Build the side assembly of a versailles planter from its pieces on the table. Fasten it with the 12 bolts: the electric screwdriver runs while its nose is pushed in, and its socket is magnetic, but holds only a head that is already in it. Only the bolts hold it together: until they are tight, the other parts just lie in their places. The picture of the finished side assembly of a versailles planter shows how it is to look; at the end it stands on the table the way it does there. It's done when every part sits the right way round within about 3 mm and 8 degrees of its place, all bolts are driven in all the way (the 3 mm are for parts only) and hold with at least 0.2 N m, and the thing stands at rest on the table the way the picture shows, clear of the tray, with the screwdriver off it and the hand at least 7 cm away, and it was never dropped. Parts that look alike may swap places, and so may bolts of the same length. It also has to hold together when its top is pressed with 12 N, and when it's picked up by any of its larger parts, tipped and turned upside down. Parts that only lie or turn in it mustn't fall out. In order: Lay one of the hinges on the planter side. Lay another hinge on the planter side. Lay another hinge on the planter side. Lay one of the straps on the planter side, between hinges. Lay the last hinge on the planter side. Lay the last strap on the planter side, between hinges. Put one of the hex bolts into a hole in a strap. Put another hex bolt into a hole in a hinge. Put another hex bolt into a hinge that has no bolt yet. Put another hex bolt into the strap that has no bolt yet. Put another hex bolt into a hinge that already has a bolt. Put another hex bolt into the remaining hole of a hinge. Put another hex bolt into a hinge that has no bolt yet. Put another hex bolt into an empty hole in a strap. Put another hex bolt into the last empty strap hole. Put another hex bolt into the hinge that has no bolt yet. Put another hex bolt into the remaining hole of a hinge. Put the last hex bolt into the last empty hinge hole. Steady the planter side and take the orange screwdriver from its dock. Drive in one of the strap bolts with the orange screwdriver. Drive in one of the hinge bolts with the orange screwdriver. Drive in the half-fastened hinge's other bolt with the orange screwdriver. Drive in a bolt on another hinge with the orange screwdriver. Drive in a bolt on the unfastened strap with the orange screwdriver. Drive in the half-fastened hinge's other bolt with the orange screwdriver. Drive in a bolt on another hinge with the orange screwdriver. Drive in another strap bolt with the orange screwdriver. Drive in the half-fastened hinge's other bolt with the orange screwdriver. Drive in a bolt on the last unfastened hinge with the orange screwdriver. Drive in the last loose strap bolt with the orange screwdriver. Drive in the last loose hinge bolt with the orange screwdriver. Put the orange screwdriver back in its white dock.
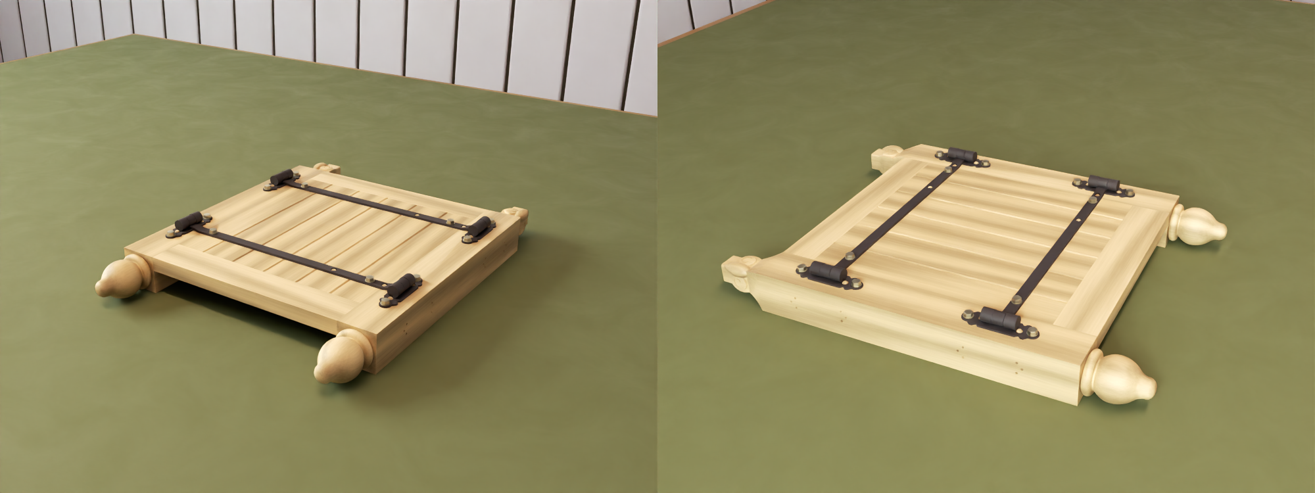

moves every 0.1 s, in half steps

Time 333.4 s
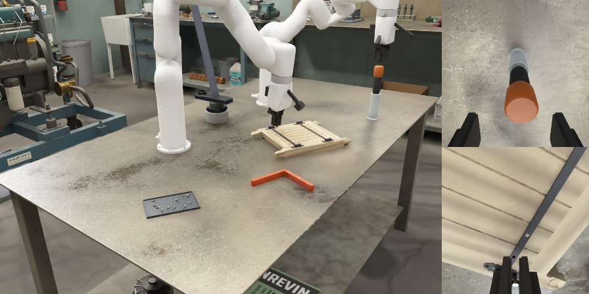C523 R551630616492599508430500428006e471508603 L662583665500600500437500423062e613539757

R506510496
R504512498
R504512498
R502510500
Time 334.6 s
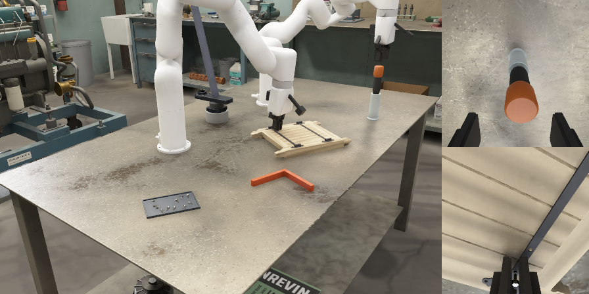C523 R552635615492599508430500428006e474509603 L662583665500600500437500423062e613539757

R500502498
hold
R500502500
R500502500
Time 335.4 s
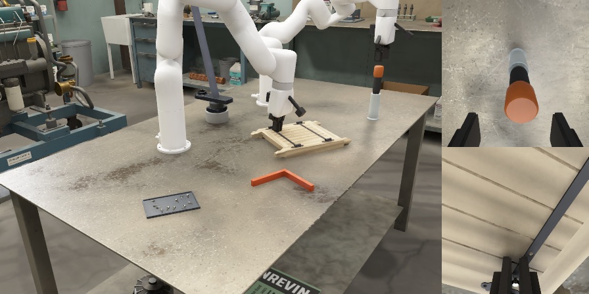C523 R552636615492599508430500428006e475509603 L662583665500600500437500423062e613539757

R500504500
R500506500
hold
R500500500
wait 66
R500500500500500500514
R500500500500500500508
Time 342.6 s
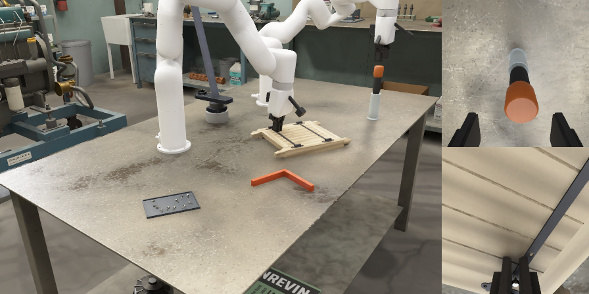C523 R552636615492599508430500428007e475509604 L662583665500600500437500423062e613539757

hold
hold
hold
R500492500
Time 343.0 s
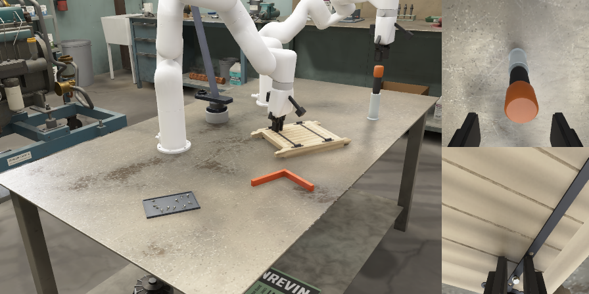C523 R552636615492599508430500428014e475509603 L662583665500600500437500423062e613539757

R498478498
R500462484496504496500
R497452462490510490500
R494454434482516482500
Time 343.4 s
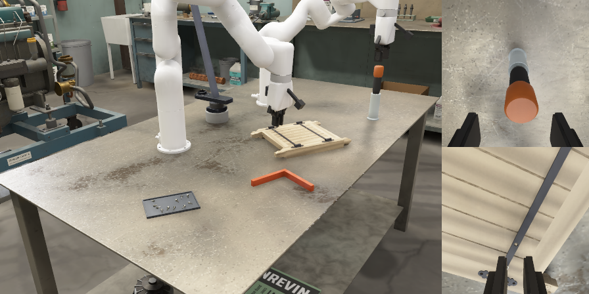C523 R551628610497600503427500432014e468507603 L662583665500600500437500423062e613539757

R490462414473522477506
R483474396467526475500
R481478386463528475500
R475484385461530477500
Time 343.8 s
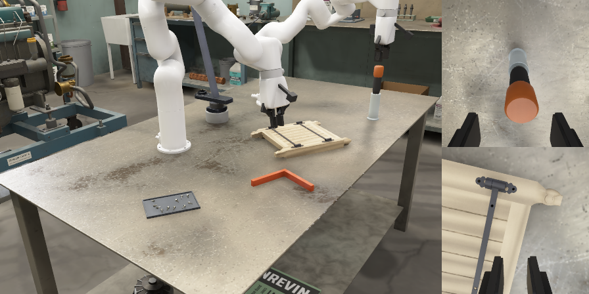C523 R549623591512598482417500444021e454506601 L662583665500600500437500423062e613539757

R471486389461530479500
R465490393462530481500
R461492391460532483500
R457496393458532487500
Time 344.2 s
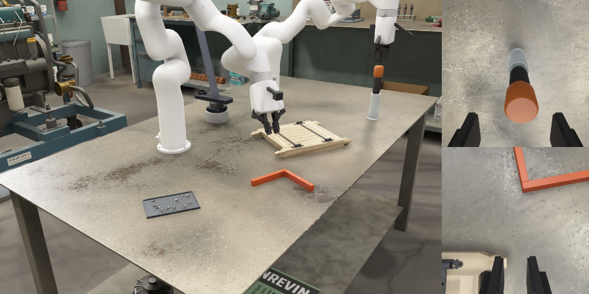C523 R541620565518585450406500467020e448506604 L662583665500600500437500423062e613539757

R453500395458534489500
R447502397460534491500
R444504399460534495500
R444506403464534497500
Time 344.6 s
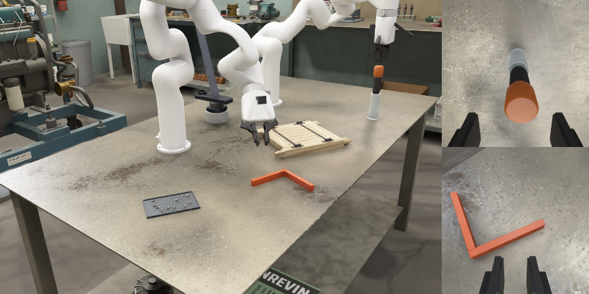C523 R530621544507567426400500490020e453506604 L662583665500600500437500423062e613539757

R442508405466534499500
R436510408468536501500
R430512416472534505500
R426512420476534505500
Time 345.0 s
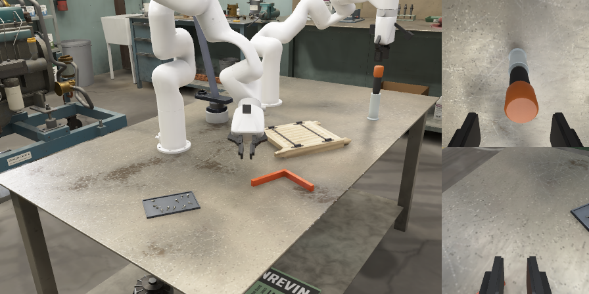C523 R516623525487550415401500515020e464507598 L662583665500600500437500423062e613539757

R422512420480534504500
R418518426488534504500
R412522428494534502500
R414524434496530502500
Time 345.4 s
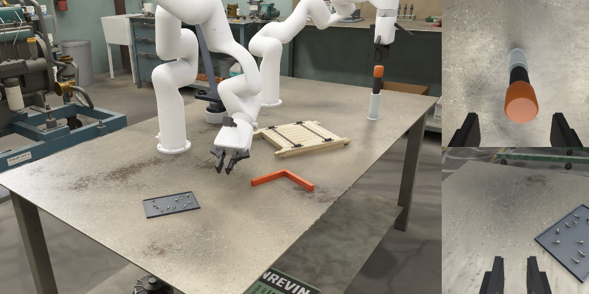C523 R501626511468544416407500536020e472509589 L662583665500600500437500423062e613539757

R414524436498530500500
R411528440500530500500
R419528448500526500500
R429528460500522502500
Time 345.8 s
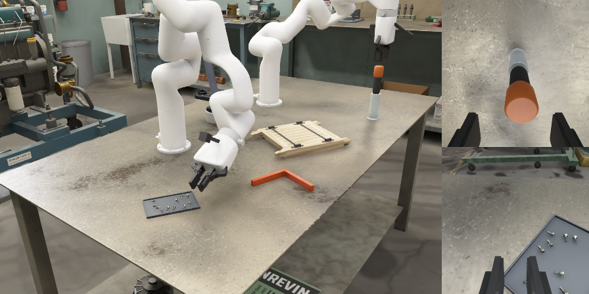C523 R481633498449543426418500557020e476513579 L662583665500600500437500423062e613539757

R449520471500514500500
R468518483500510500500
R476518489500506500500
R488516494
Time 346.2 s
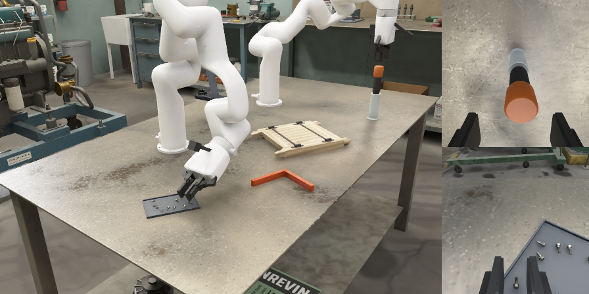C523 R474636494444543429422500562020e478515574 L662583665500600500437500423062e613539757

R490512496500502500500
R502508500
hold
hold
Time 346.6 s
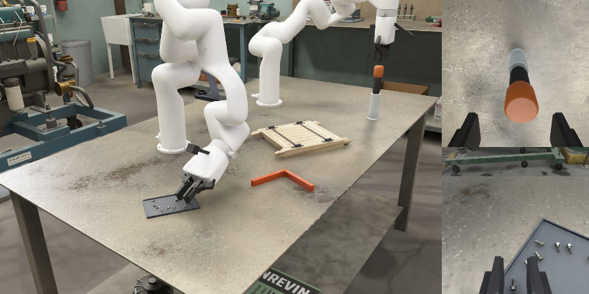C523 R474638494443543430422500562020e479517572 L662583665500600500437500423062e613539757

hold
hold
hold
hold
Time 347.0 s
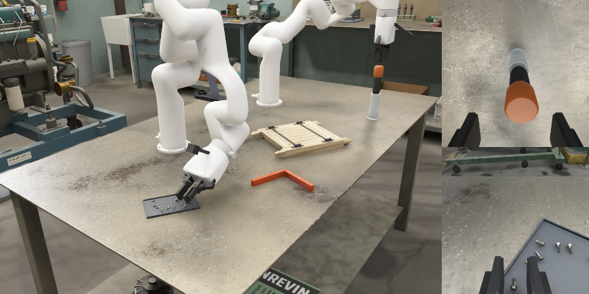C523 R474638494444543429422500562020e479517572 L662583665500600500437500423062e613539757

hold
hold
hold
hold
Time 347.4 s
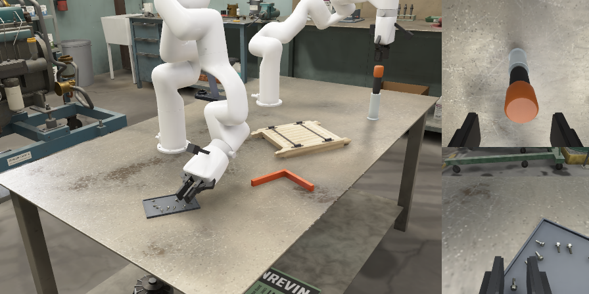C523 R474638494444543429422500562020e479516572 L662583665500600500437500423062e613539757

hold
hold
hold
hold
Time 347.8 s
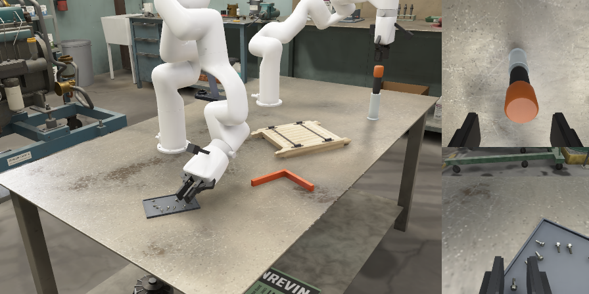C523 R474638494444543429422500562020e479516572 L662583665500600500437500423062e613539757

hold
hold
hold
hold
